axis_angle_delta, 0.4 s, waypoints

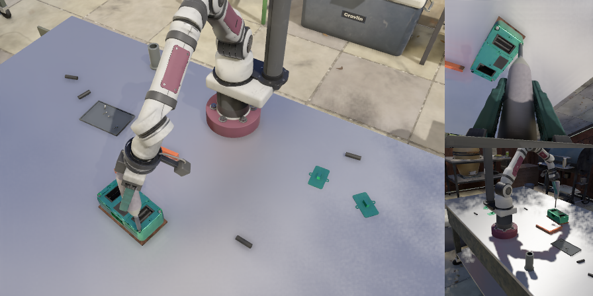R 480 15 195, 16 -31 -94, 93 38 3, 37. Camera 783 442 936, -54 -34 -77, -52 86 -1

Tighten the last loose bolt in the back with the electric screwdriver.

position: 0.0 0.0 0.5; rotation: 0.77 -0.61 -0.20 0.2; gripper: 2.7
